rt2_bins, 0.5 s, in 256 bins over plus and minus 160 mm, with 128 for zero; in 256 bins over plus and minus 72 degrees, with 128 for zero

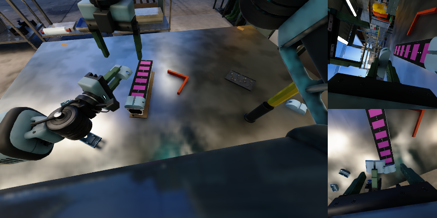R 550 61 1011, 0 2 -100, -26 -96 -1, 97. L 539 100 945, 87 -49 -5, -5 1 -100, 22. Base. Camera 206 -11 1214, 51 -9 -85, -17 -99 0

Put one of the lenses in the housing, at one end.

0 136 141 112 128 129 106 30 135 121 130 129 125 127 254 128 128 128
